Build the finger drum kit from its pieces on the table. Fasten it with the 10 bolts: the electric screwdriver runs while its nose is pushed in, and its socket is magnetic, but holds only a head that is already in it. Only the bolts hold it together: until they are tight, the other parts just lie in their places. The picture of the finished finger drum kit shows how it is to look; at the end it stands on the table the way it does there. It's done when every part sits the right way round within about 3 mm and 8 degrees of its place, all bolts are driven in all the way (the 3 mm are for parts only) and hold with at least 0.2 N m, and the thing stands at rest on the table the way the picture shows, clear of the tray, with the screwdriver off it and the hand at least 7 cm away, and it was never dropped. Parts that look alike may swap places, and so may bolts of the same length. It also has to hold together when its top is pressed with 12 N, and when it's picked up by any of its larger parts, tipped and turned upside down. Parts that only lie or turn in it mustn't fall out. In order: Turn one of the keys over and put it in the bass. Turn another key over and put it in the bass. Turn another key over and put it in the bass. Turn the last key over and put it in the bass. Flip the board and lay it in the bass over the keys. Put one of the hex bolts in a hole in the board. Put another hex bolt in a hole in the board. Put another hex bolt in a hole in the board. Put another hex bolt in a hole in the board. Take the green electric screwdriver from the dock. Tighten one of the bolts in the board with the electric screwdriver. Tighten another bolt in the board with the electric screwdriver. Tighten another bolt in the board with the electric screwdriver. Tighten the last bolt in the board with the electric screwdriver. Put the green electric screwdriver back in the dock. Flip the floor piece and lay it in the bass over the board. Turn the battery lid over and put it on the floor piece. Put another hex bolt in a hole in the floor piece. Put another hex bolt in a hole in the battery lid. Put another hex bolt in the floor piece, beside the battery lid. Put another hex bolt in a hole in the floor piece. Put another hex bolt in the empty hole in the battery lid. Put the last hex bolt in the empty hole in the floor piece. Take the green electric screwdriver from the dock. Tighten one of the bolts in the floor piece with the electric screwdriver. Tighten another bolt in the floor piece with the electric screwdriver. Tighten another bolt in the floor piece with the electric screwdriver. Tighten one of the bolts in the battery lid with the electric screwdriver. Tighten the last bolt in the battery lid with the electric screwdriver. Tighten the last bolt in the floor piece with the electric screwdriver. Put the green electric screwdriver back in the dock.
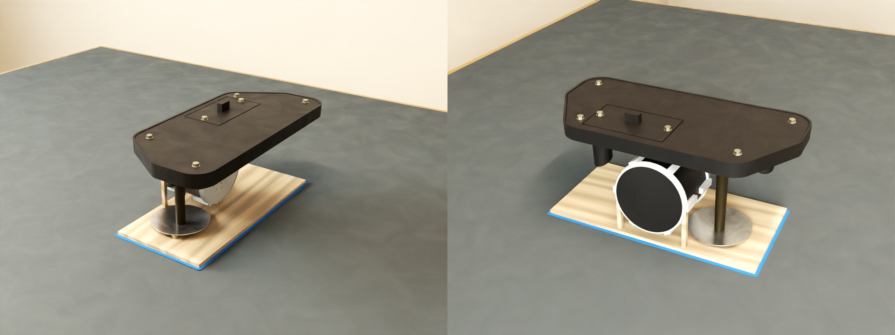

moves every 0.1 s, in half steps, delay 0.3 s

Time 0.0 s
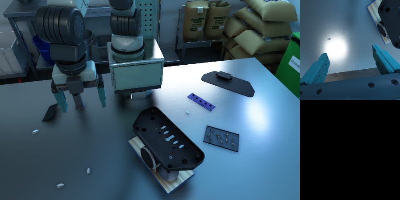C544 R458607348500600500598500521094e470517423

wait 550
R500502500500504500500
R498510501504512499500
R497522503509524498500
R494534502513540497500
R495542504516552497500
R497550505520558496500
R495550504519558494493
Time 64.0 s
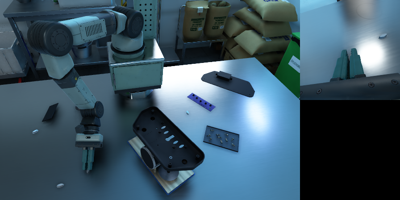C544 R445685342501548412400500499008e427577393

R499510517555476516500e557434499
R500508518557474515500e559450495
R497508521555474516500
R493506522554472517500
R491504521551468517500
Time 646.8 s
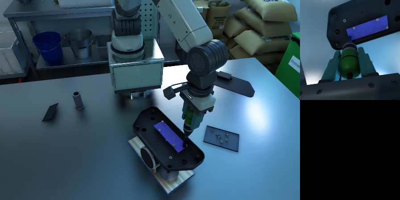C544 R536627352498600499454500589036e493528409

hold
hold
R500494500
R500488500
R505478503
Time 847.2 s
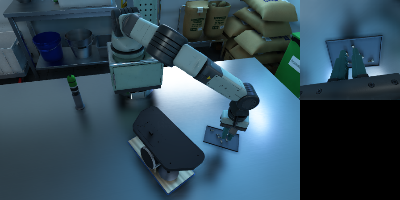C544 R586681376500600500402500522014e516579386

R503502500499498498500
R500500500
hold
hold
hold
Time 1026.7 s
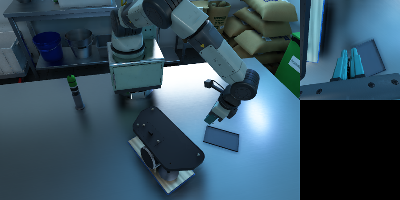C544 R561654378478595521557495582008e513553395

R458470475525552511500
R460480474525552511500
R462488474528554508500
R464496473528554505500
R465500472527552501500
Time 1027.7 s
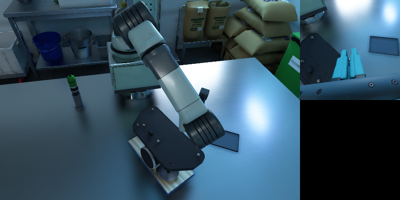C544 R540637364509569572600494493008e492564383

R470518465522552486500
R468522462521554485500
R466524460520554483500
R465524459519552482500
R468522462519548482500
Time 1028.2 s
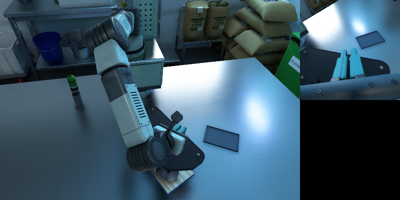C544 R530640354554546570580495441008e471573379

R470522465518546484500
R478522474512534490500
R488520486506518495500
R496514493
R499504498500502500500
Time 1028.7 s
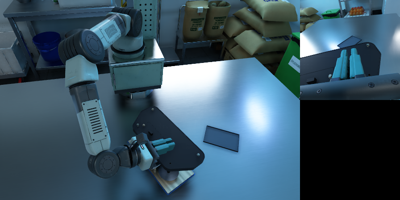C544 R522647344587524542544499410008e452582381

R500500500
hold
hold
hold
hold
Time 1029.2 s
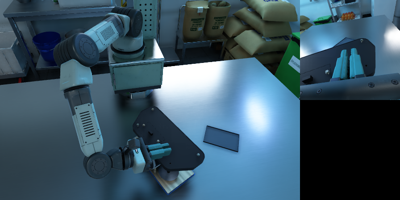C544 R520649342591521535536500407008e449584381

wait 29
R503502495
R505504485
R509504477
R511506470
R511508472500502497500
R507510484
R505510490
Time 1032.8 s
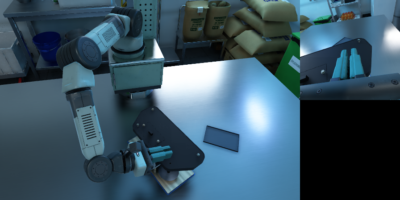C544 R521650339591521535536500407008e451587380

hold
hold
hold
hold
hold
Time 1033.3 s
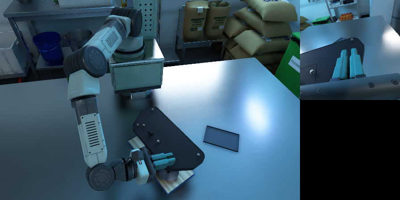C544 R523652335592520535535500406008e454593379

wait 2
R499502498
hold
R500504500
hold
R500504500
R500504500
R500504500
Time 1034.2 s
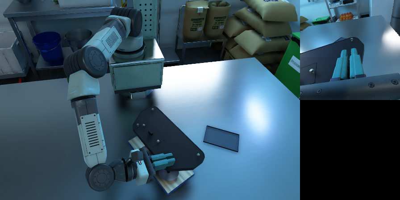C544 R523653334592520535535500406008e454593379

R500504500
R500504500
R500504500
R500504500
R500504500
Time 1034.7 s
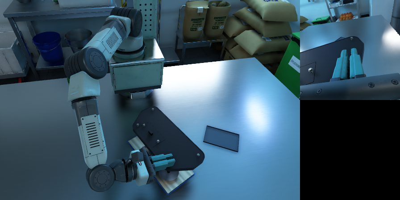C544 R523654334592520535535500406008e454594379

R500506500
hold
R499504498
hold
R500500500
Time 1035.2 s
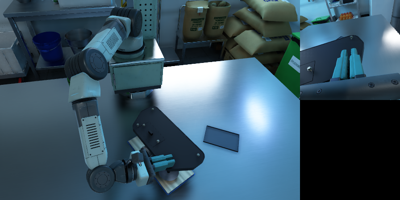C544 R523655334592520535535500406008e455595379

hold
hold
hold
hold
hold
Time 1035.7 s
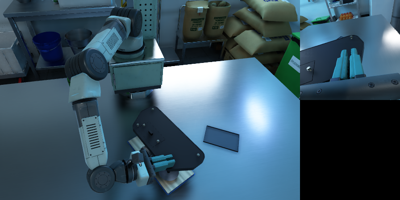C544 R523655335592520535535500406008e455595379

hold
hold
hold
hold
hold
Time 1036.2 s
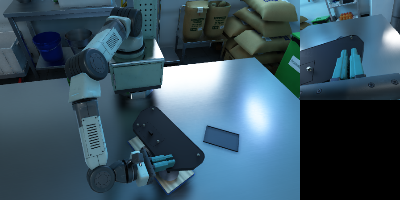C544 R523655335592520535535500406008e455595379

hold
hold
hold
hold
hold
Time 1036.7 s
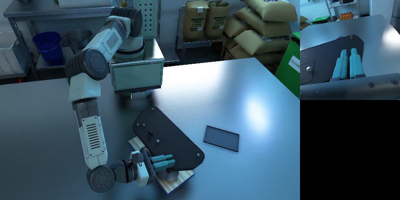C544 R523655335592520535535500406008e455595379

hold
hold
hold
hold
hold
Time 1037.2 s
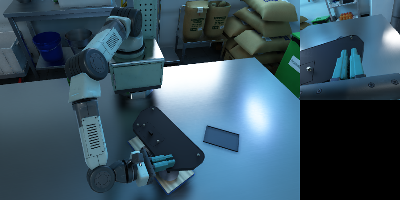C544 R523655335592520535535500406008e455595379

hold
hold
hold
hold
hold
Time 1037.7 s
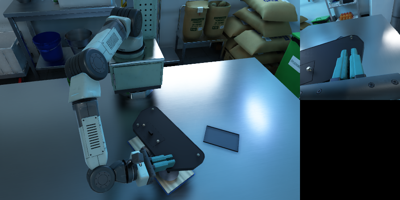C544 R523655335592520535535500406008e455595379

hold
hold
hold
hold
hold
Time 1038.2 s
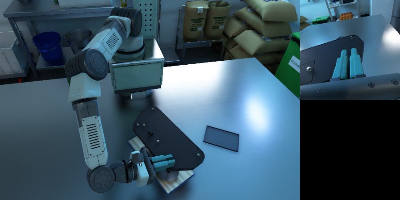C544 R523655335592520535535500406008e455595379

hold
hold
hold
hold
hold
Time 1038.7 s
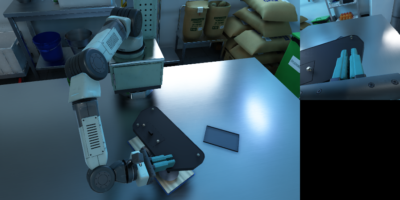C544 R523655335592520535535500406008e455595379

hold
hold
hold
hold
hold
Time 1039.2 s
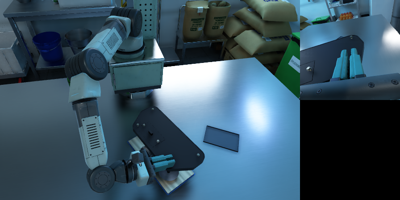C544 R523655335592520535535500406008e455595379

hold
hold
hold
hold
hold
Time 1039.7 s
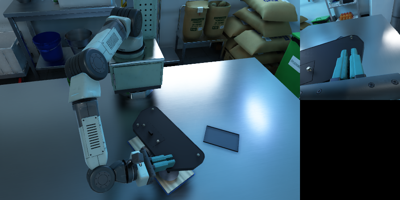C544 R523655335592520535535500406008e455595379

hold
R499500498500500500514
R499500498500500500505
hold
hold
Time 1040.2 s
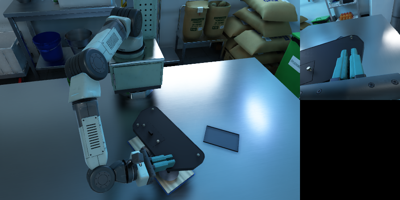C544 R523655334592520535535500406008e455595379

hold
R500490500
R498476501498500501500
R486456512498506507500
R469438529498512513500
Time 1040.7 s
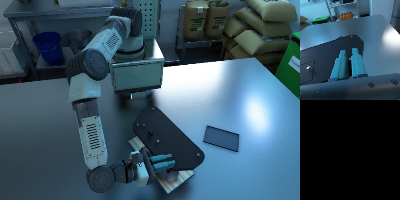C544 R523655334592520535535500406013e455595379

R453426540496516517500
R448426544497518518505
R445428544497520521500
R444428542497520521509
R442432546497520521500
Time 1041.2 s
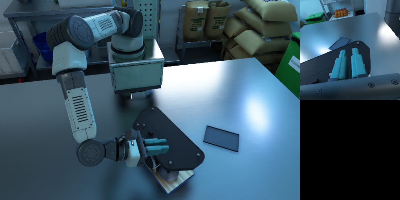C544 R516640341592530525526501404013e446573385

R438432550498522523513
R436440554498522523500
R433446557499524524516
R430452560501524526500
R425458563502526527511
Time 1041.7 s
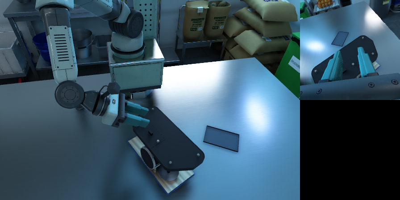C544 R500621354587549505506501400035e440539406

R424470565505526527500
R422476569506528529500
R420486570509528529500
R418496570511530528500
R418510570511528528500
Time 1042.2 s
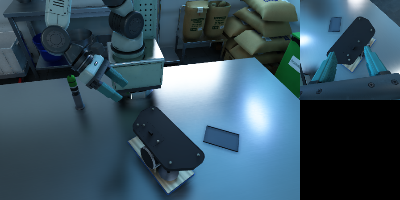C544 R480610371572569486481501402060e450516434

R413520571513528528505
R414526568515528527500
R415530567515528527500
R418536567516528525500
R422542569518528524497
